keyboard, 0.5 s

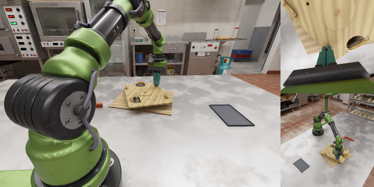R 88 255 680, 0 100 0, -96 0 28, 6. Camera 314, -1 43 90, 100 1 0

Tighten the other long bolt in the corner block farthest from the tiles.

> a4 f1 w2 e42 x1
